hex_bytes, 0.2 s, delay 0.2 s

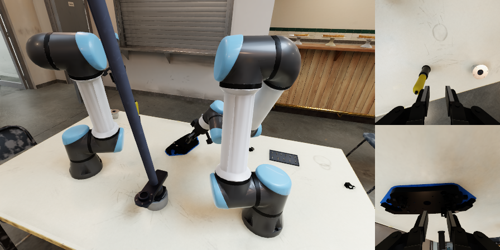R 25 596 929, -45 83 34, -64 -3 -77, 31. L -414 380 1179, 0 100 1, -79 0 61, 26. Camera 682, 0 48 88, 100 -1 0

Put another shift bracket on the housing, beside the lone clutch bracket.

9386876FA8208E18BDA05800800800800800800B1B
